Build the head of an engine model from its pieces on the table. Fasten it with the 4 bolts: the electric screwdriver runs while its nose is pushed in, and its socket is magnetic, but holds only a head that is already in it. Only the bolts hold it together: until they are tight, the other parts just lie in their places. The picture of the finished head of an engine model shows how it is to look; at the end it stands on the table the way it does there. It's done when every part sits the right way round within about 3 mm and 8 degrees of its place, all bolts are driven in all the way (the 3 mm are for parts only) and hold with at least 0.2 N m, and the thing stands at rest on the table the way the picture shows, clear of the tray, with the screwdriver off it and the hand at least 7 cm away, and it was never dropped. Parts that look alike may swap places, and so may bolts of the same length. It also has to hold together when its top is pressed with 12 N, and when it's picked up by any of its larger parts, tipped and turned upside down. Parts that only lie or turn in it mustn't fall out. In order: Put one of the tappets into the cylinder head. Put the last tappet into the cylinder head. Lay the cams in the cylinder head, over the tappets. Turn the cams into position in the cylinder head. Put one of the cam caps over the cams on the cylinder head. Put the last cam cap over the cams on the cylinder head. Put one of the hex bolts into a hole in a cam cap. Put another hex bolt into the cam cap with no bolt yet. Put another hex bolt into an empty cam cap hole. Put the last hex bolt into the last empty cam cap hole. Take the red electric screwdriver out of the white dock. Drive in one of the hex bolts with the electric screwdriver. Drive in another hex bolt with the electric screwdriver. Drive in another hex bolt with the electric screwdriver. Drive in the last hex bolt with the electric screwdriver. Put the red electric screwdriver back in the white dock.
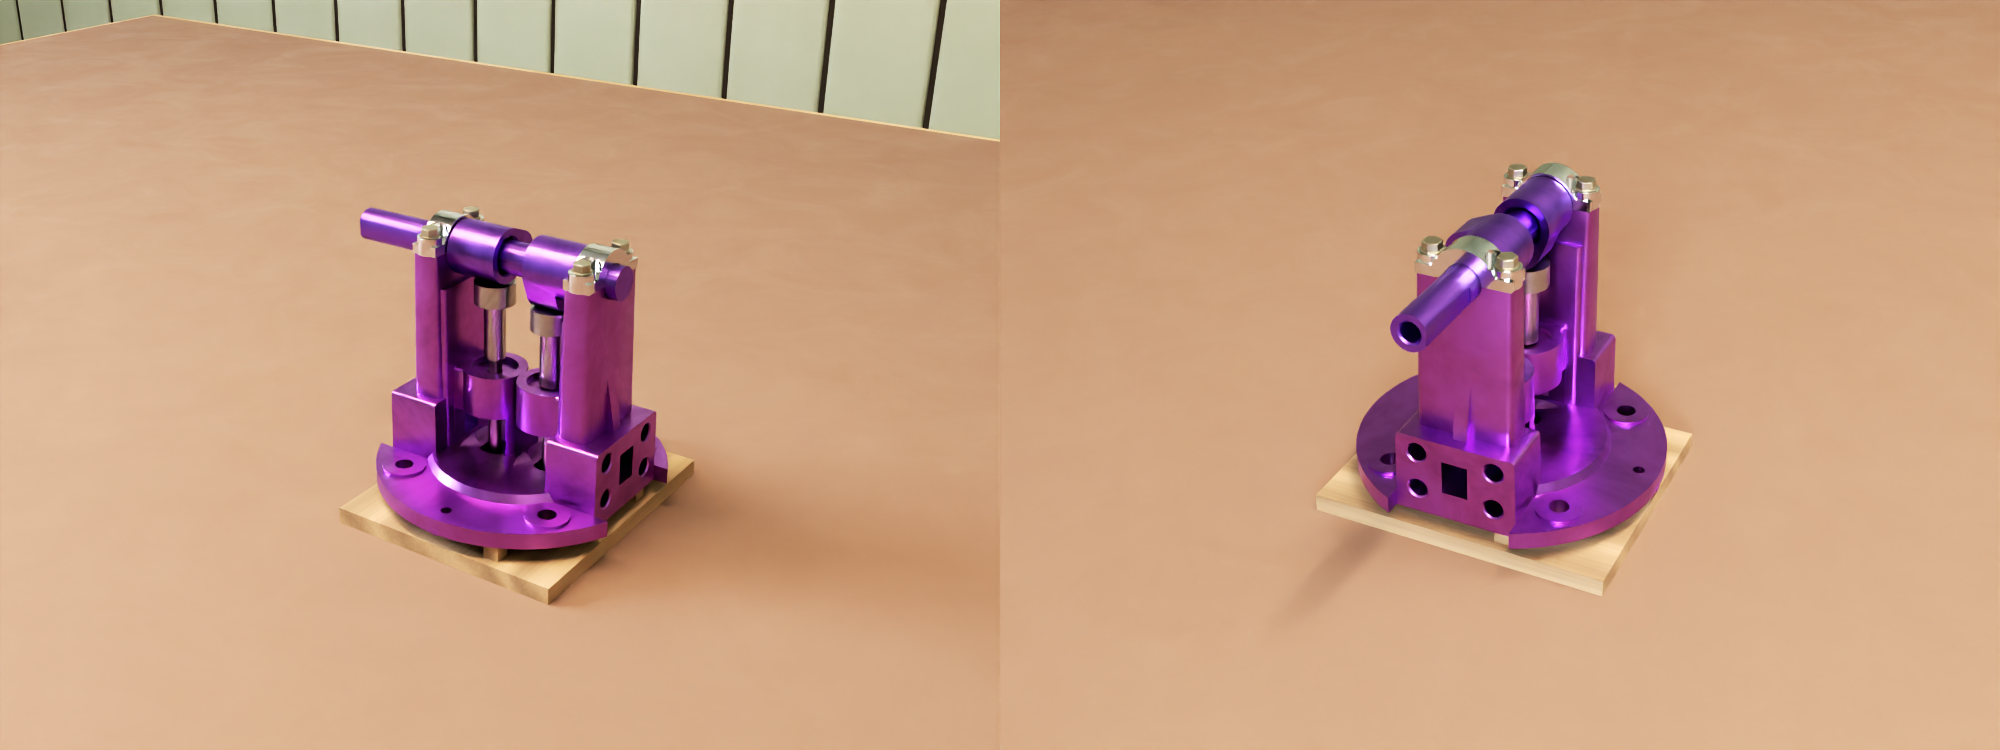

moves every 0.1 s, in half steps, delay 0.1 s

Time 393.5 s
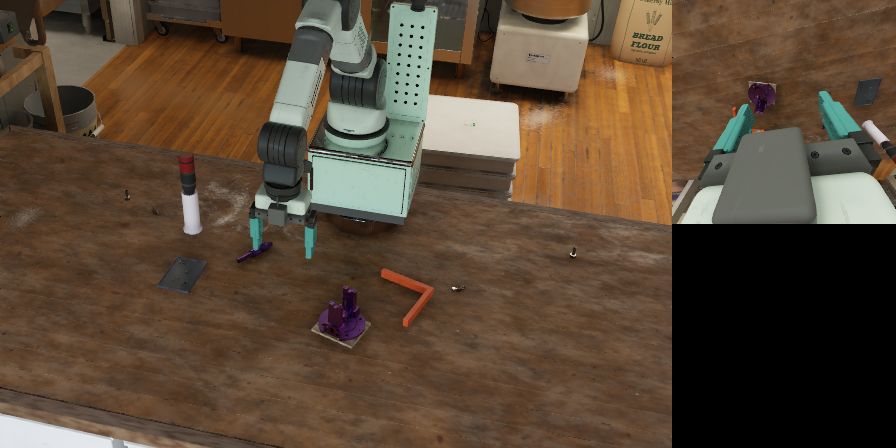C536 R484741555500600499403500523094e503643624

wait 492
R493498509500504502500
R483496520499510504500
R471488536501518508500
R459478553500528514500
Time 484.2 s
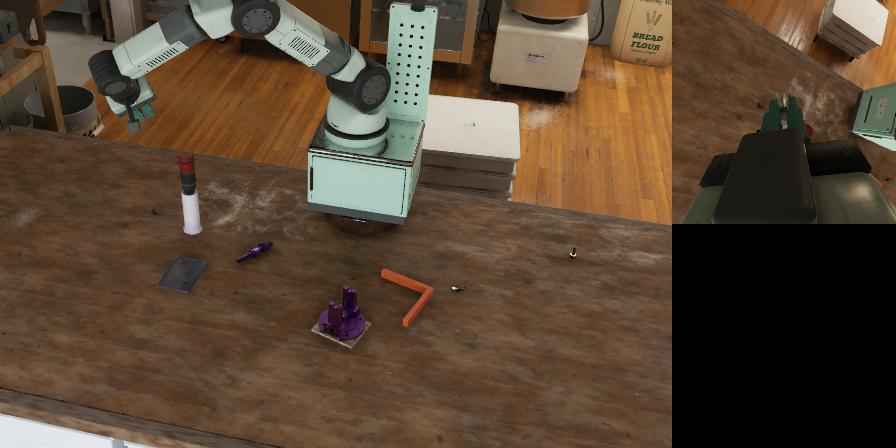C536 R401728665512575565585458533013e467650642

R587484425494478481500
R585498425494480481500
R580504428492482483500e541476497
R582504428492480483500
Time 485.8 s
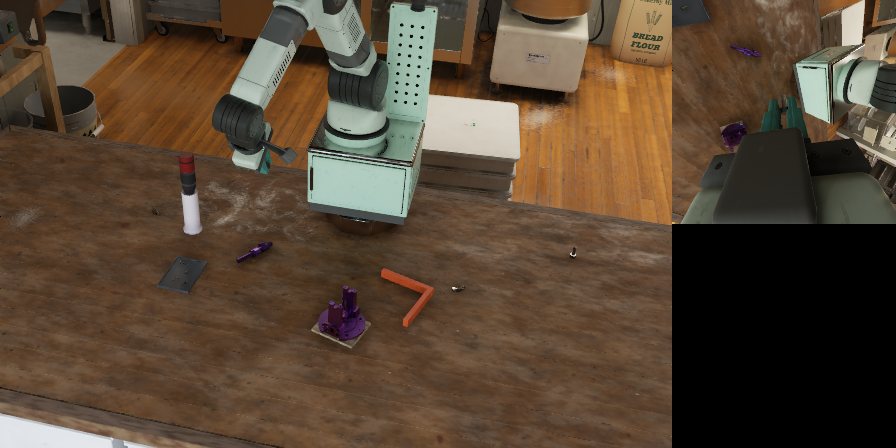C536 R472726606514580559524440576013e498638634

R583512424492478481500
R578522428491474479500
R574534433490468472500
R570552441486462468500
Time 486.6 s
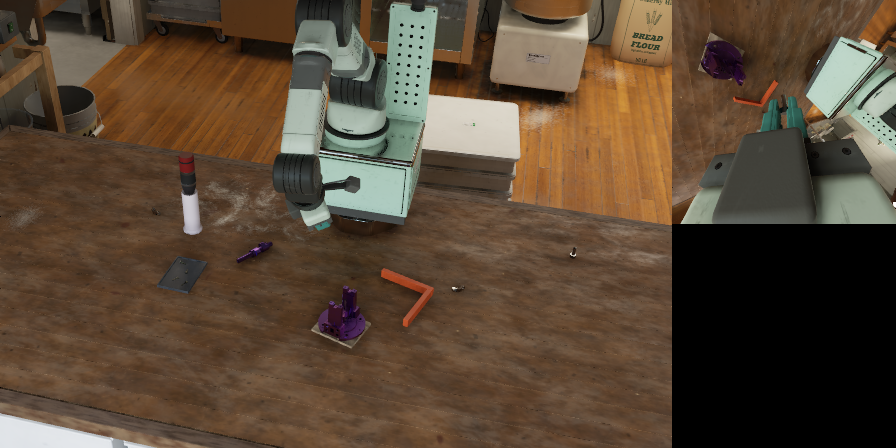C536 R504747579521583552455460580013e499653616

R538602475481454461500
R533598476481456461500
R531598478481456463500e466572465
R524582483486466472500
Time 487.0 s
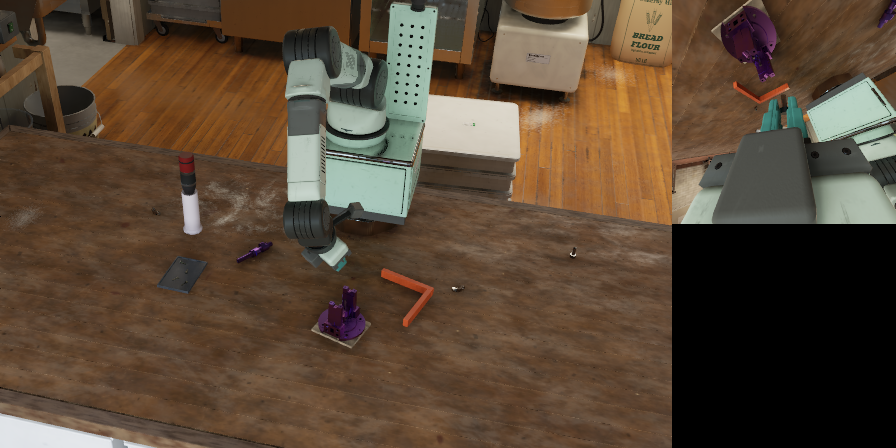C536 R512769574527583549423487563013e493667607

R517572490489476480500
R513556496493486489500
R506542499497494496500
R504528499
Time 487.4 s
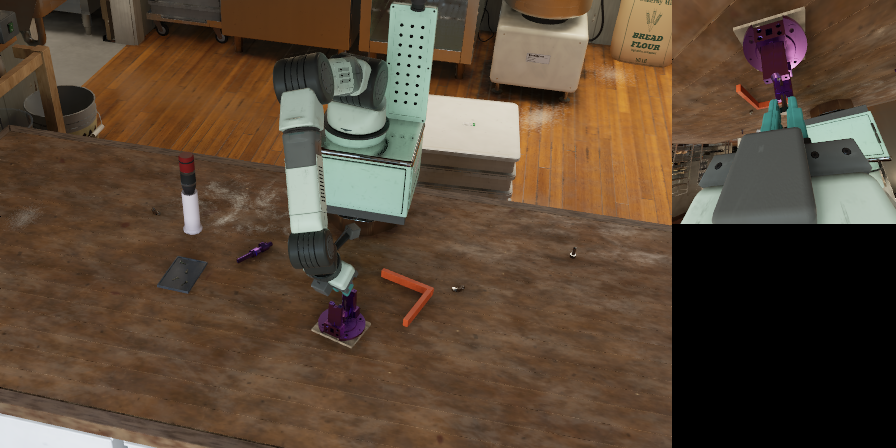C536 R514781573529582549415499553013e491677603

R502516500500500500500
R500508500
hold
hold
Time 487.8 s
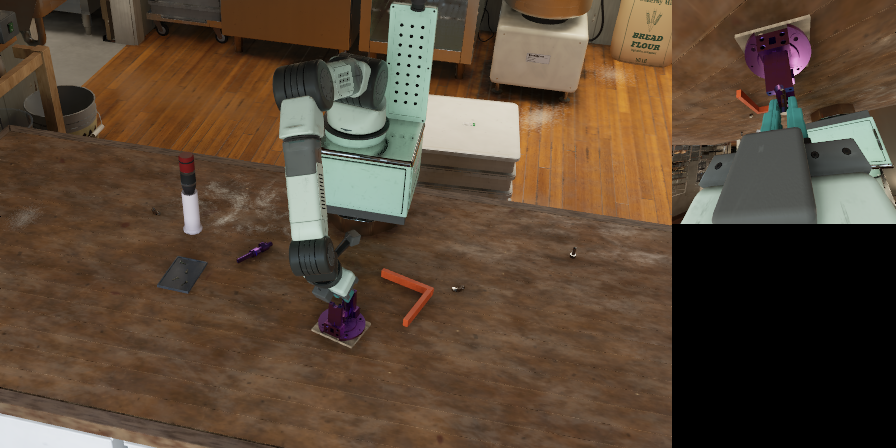C536 R515784573529582549415499553013e491678602

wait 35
R500500502
R499500506
hold
hold
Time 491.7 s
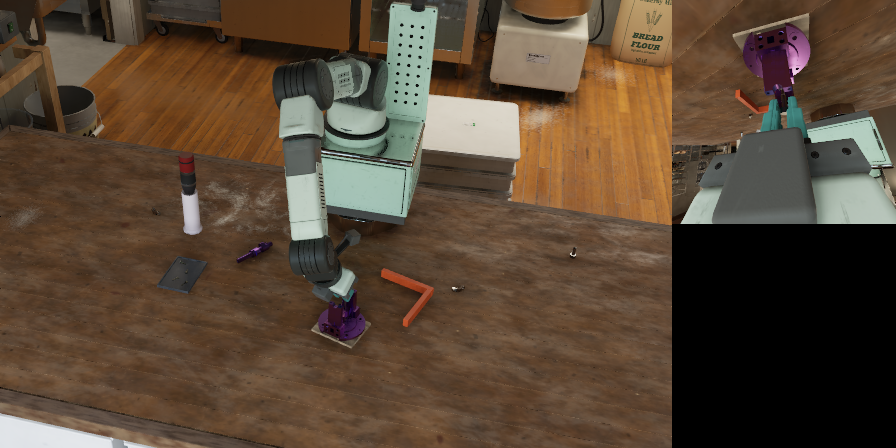C536 R515784574529582549415499553013e491678603

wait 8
R502500502
hold
hold
hold
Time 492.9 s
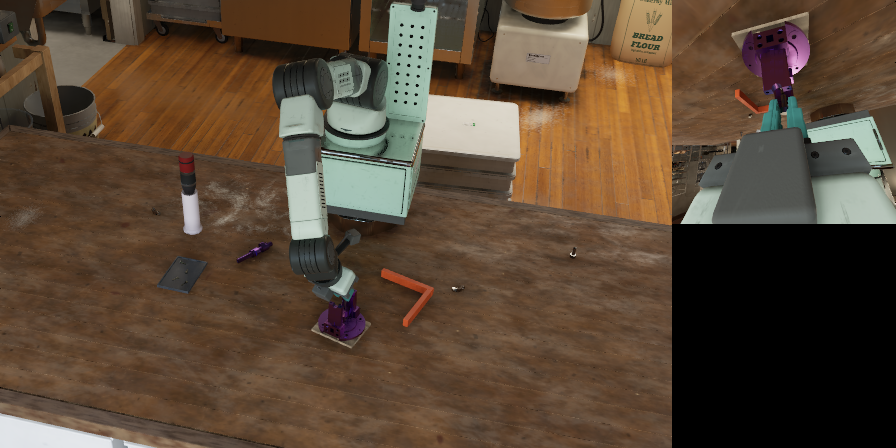C536 R515784574529582549415499553013e491678603

hold
hold
Re508498499
hold
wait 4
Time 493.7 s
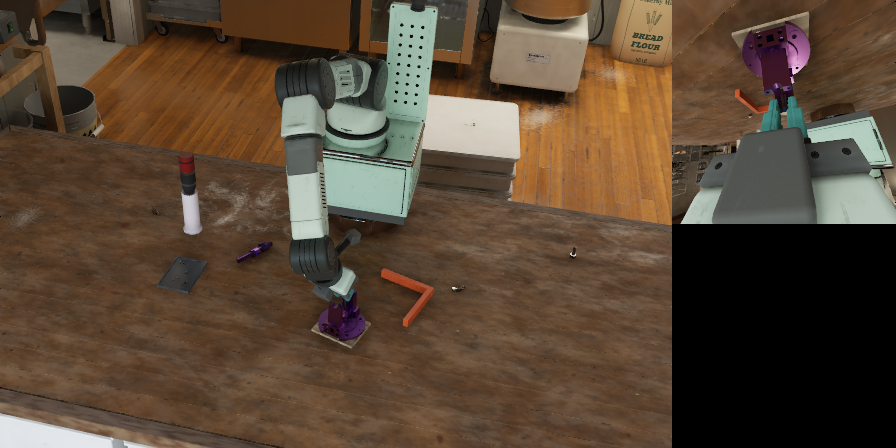C536 R515784574529582549415499553013e492677602

hold
R498500500
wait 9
R500502500
R500504500
R500504500
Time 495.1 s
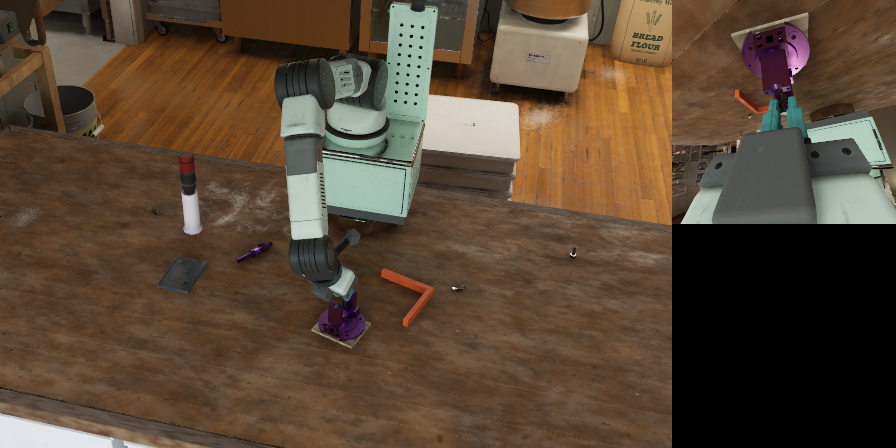C536 R514784574529582549415499553013e492678602

R500504500
R500504500
R500504500
R500506500
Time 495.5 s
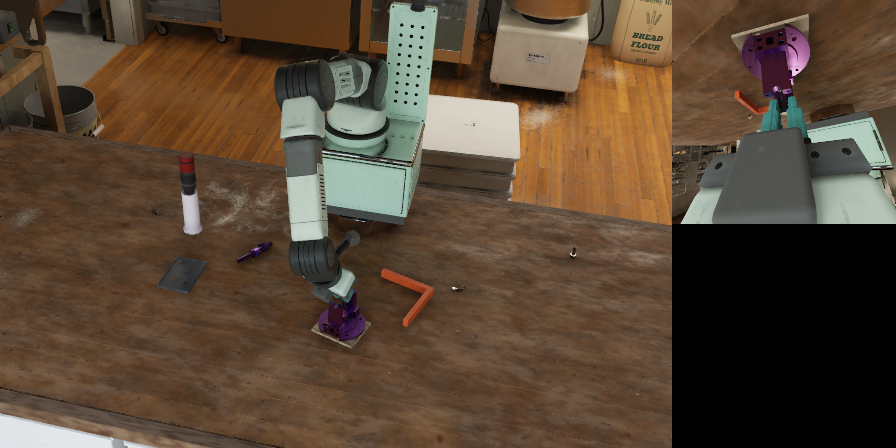C536 R514785574529582549415499553013e492678602

hold
hold
hold
hold
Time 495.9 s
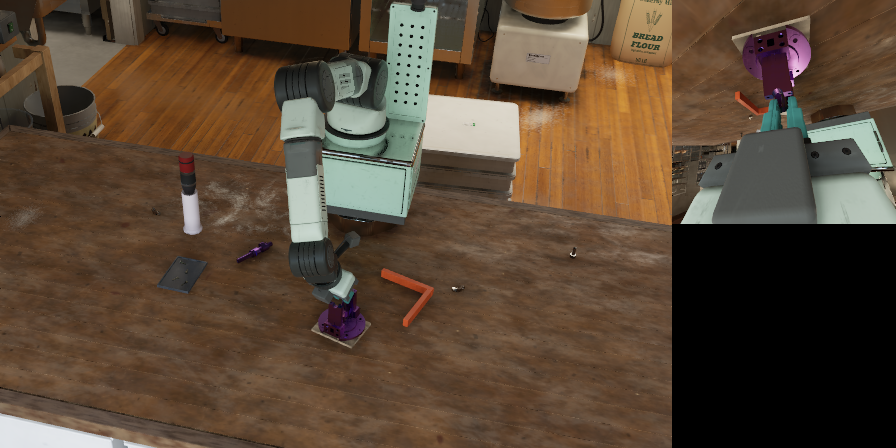C536 R515785574529582548415499553013e492678602

R498502502
hold
hold
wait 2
Re529492492
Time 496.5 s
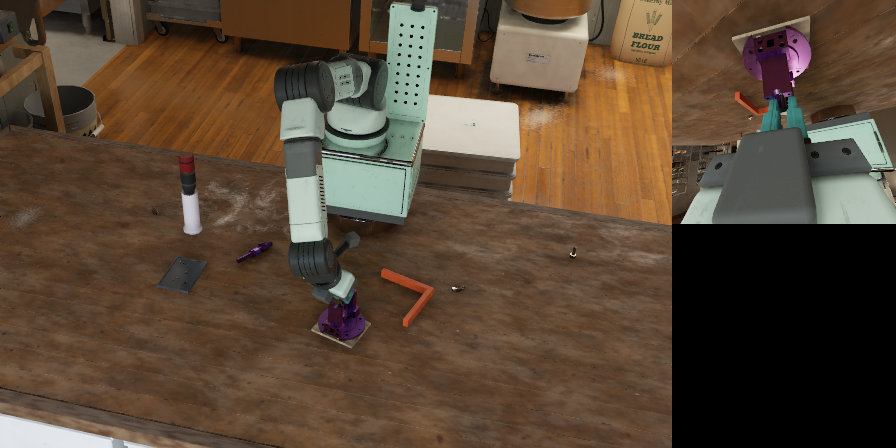C536 R515786574529582548415499553013e492679602

R500502500
R500506500
R500510500
R500514500
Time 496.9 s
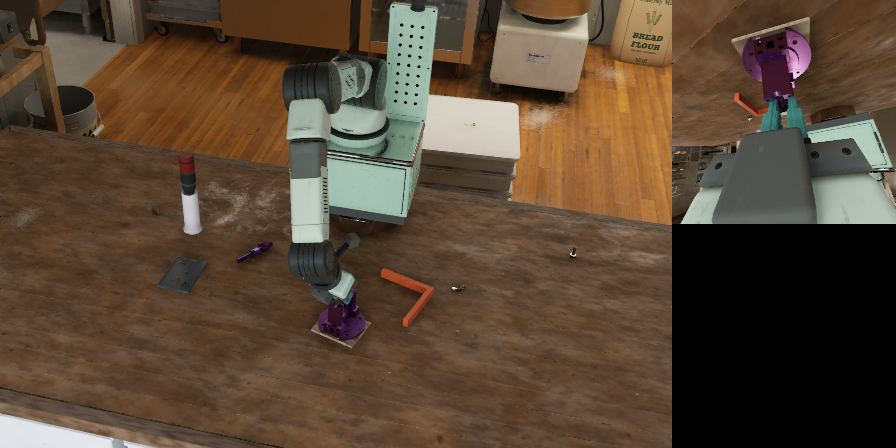C536 R514787574529582549415499553013e495678601

R500512500
R500508500
R500504500
hold
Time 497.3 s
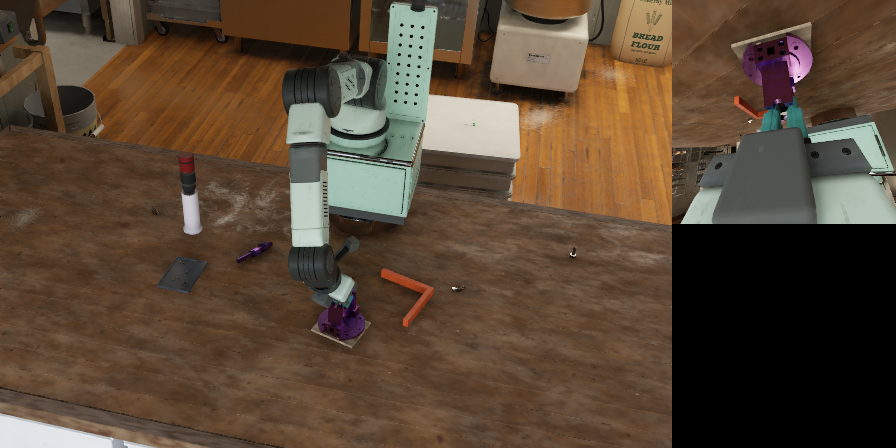C536 R514789574529582549415499553013e495680600

hold
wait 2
Re508500497
R500500500500500500514
R500500500500500500507
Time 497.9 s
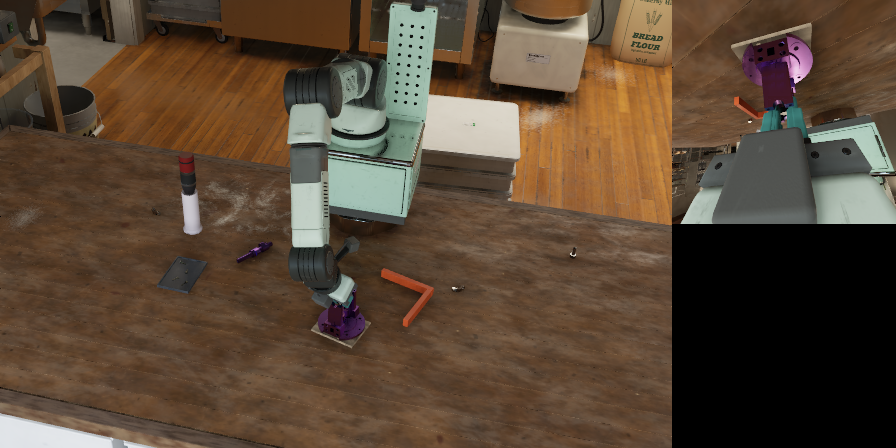C536 R514789574529582549415499553015e496680600

hold
hold
hold
hold
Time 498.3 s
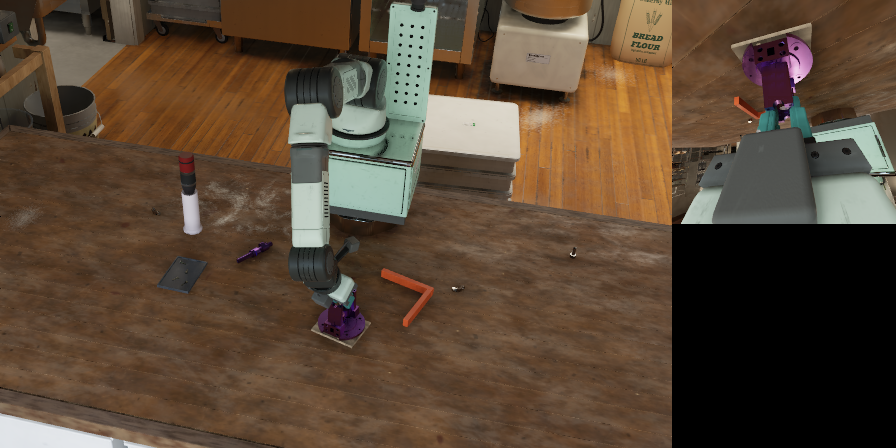C536 R514789574529582549415499553020e496680600

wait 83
R500494498
R499482494
R503468496498498500500
R514454504496496499500
R534444515490490497500
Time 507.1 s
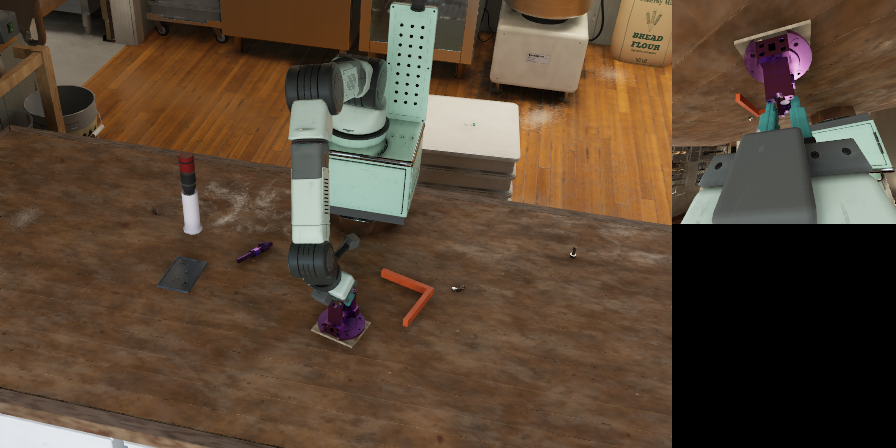C536 R515784574529583548415499552020e497675602

R560438522482480496500
R577436526478474495500
R581438527476474495500
R583438527474472495500
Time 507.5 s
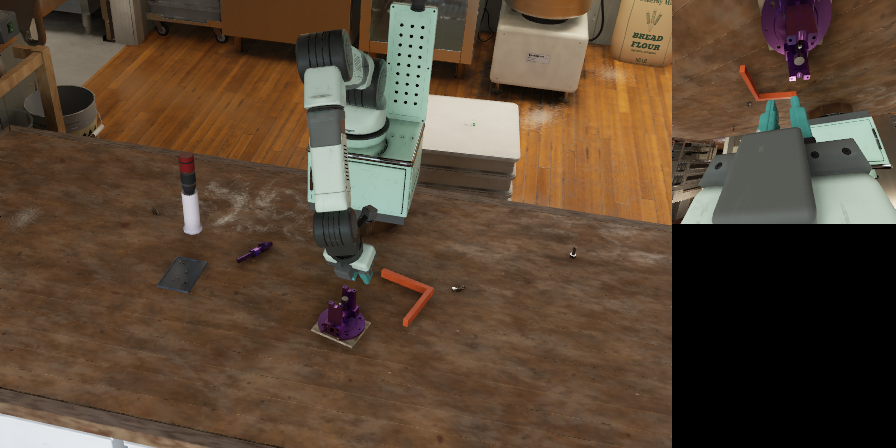C536 R528771578525588541408508539020e504658611

R581440527476472495500
R583442529477472493500
R584444533475472493500
R588448538473472492500
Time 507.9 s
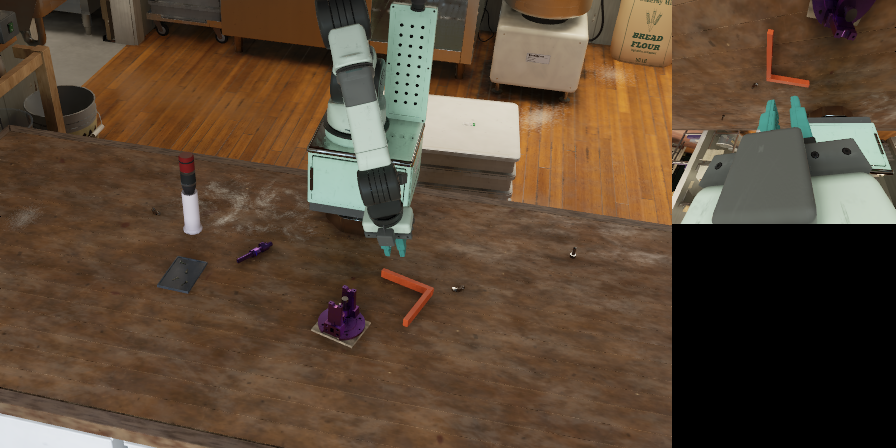C536 R543760584522593530403516520020e510647619

R586458538473470490500
R589466540473468490500
R589478544473468490500
R593486547471468488500
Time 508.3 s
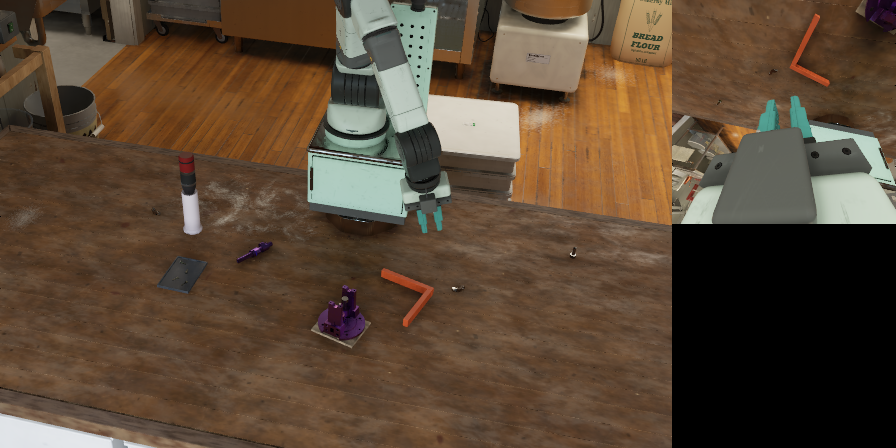C536 R564750593523596514403524490020e519635633

R598494549472466486500
R598498551472468486500
R599498556472466486500
R597500557472466486500
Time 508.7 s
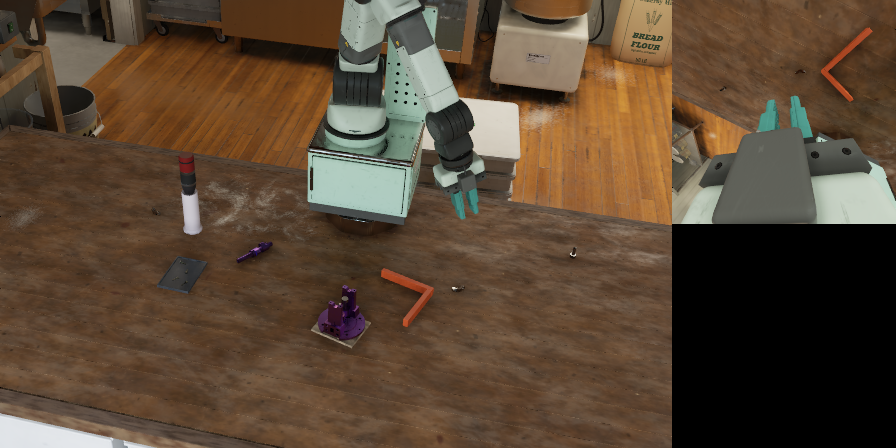C536 R585748604530595500412528462020e526632639

R594502555472468486500
R594510553472468486500
R594518551472468486500
R592530549474470484500
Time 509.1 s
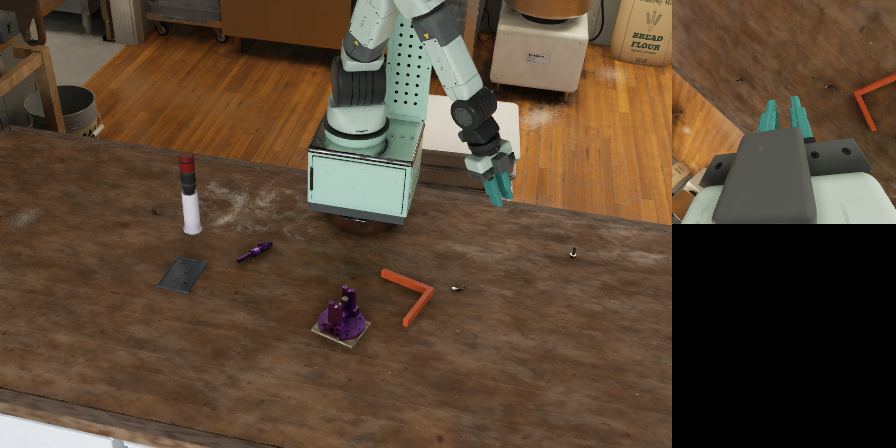C536 R605750616540591489427525436020e539631643

R593542547476470485500
R589554542476472485500
R585564540478476485500
R580570535480478485500
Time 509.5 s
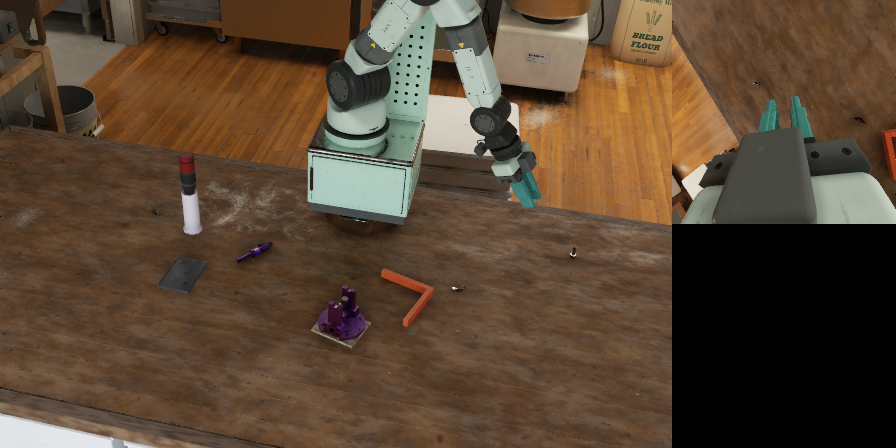C536 R625759626553583483445518418020e561639645

R575574530480478485500
R571574528480478485500
R571576526480478485500
R571574526482480487500
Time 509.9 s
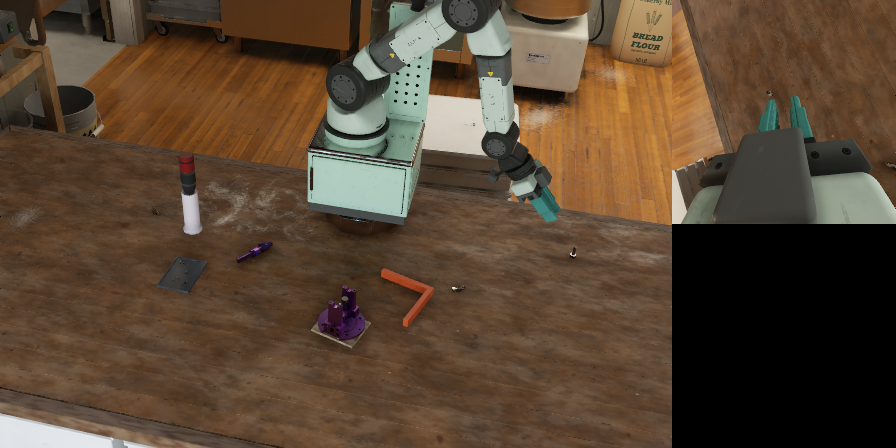C536 R641775633565574482462511408020e581655644

R569572525482480487500
R561568524483482488500
R544566518489488490500
R527558510493492495500e538564505
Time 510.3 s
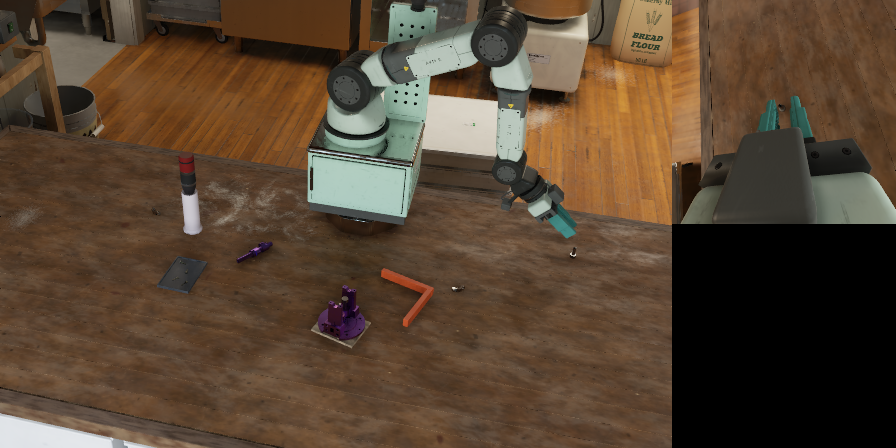C536 R654789639573566483476502403020e595673645

R510548503
R500534500
R498518498
R500508500
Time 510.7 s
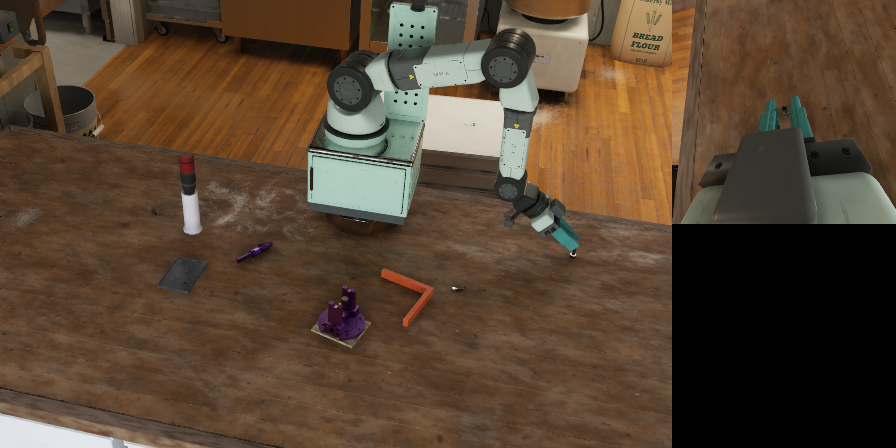C536 R657798640575564483478500402020e598681645

hold
hold
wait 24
R500508500
R498516502
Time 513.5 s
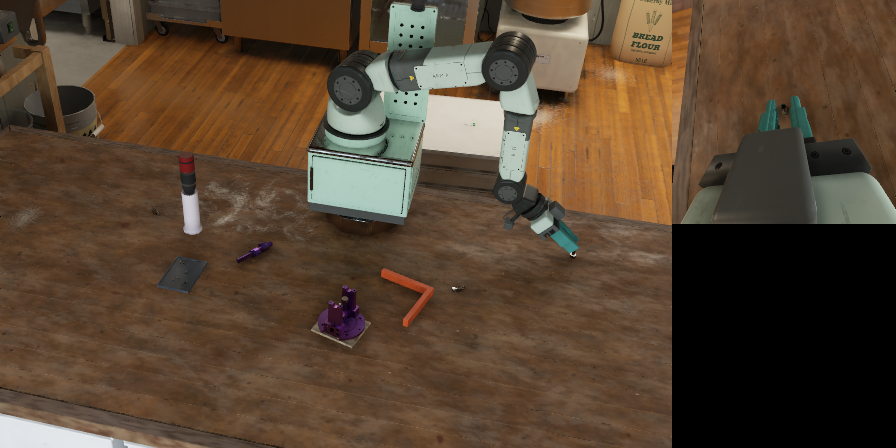C536 R657799640575564483478500402020e599681645

R497520504
R499520504
R499516504
R500510502
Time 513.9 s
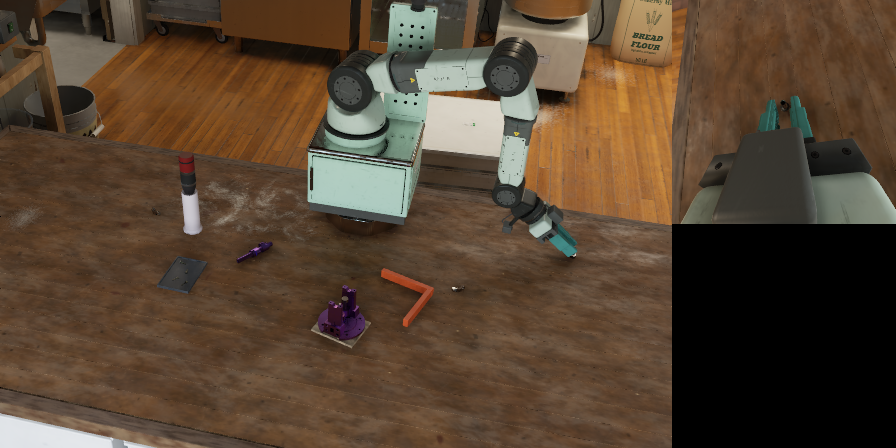C536 R656803640575564483478500402020e600685645

hold
hold
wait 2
Re494502485
hold
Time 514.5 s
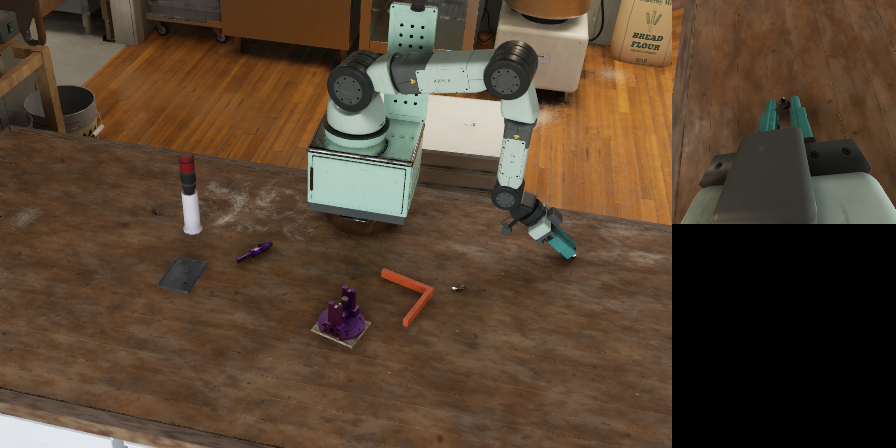C536 R656804641575564483478500402020e600686645

hold
hold
R500500500500500500480
hold
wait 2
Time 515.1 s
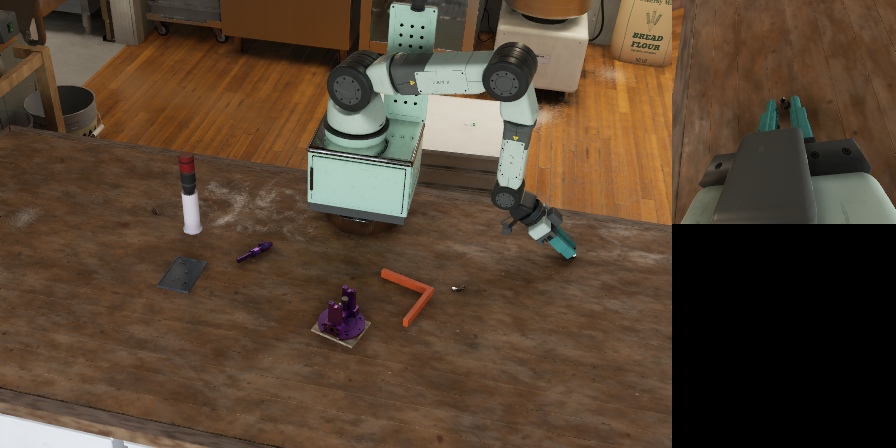C536 R656804641575564483478500402014e600686643

hold
hold
hold
hold
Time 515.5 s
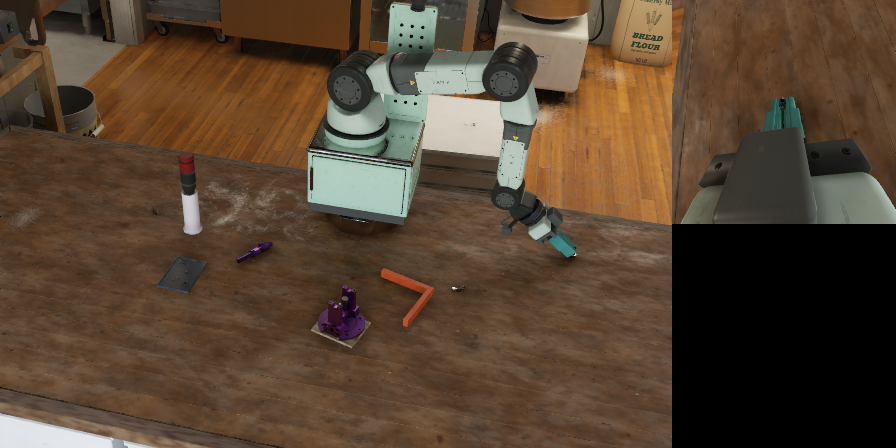C536 R656804641575564483478500402007e600686643

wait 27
R498494500
R498484500
R500470500499494504500
R502460498499484510500
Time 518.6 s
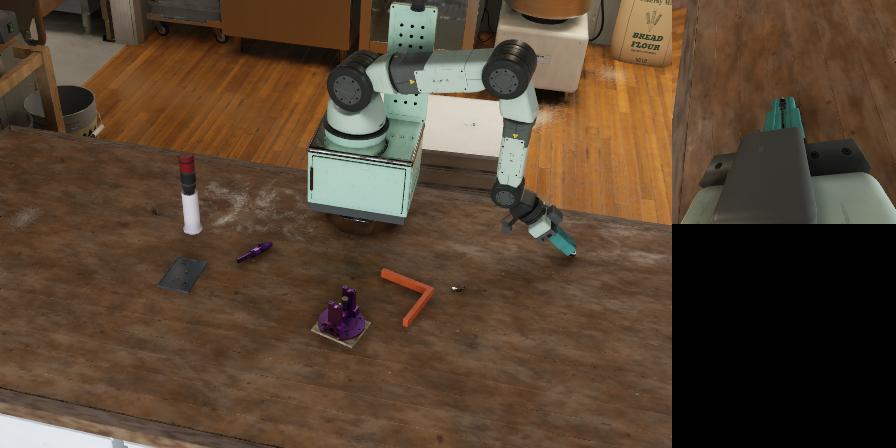C536 R656801641574565484479499402007e598683643

R502462498497472520500
R500476500496458530500
R500488500493452535500
R502494500489450537500
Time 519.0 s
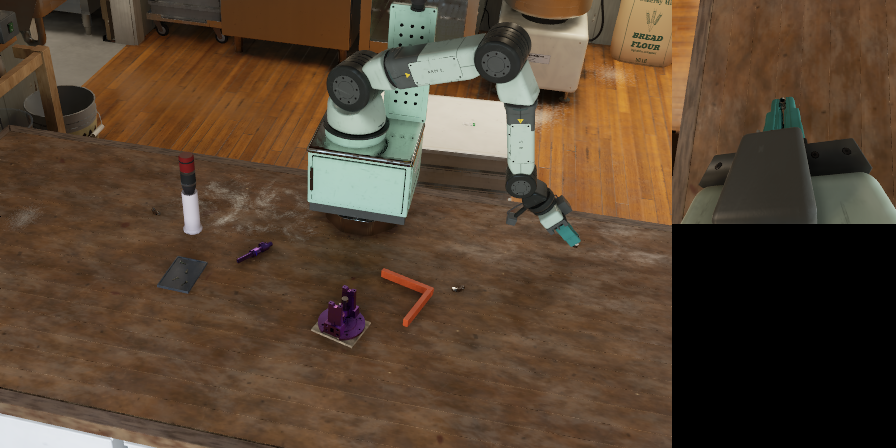C536 R656795641563578500507495400007e592673640

R502494500487452539500
R500496498485452538500
R501496496481454538500
R500498498477456537500
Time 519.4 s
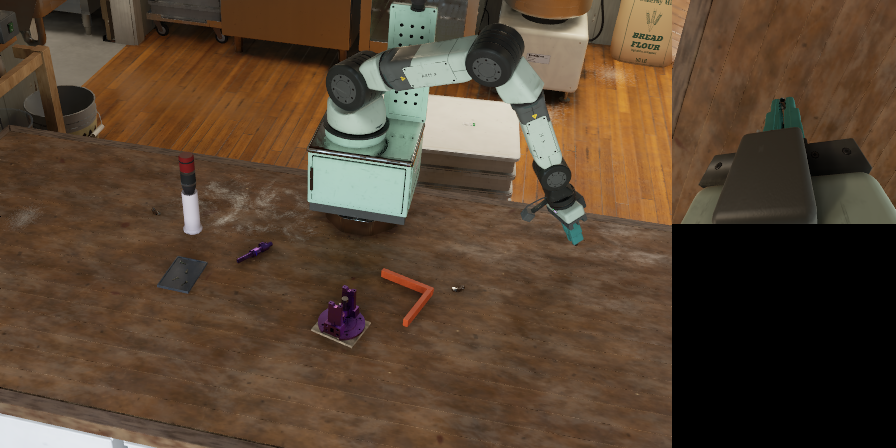C536 R657795640538592508543490410007e588674633

R502498500475458537500
R500502502473458537500
R500500502469460536500
R500500500467462534500
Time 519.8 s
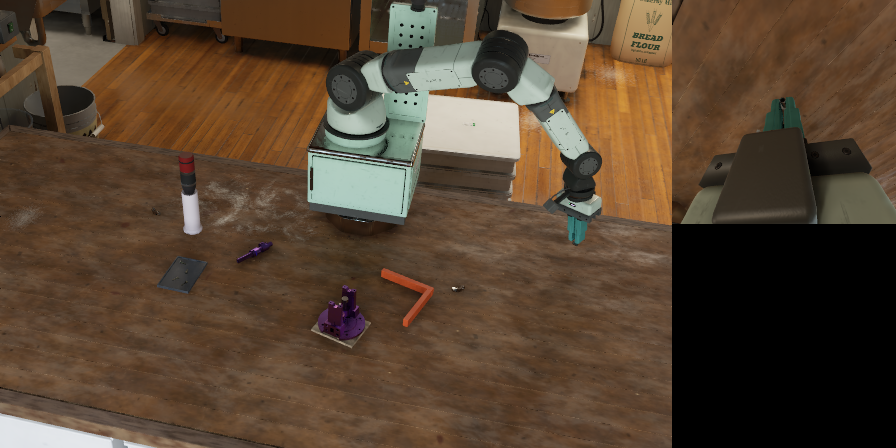C536 R657794641511599496571489430007e594678639

R500502500463462535500
R498504500461466535500
R500506502457470533500
R500506498454474530500
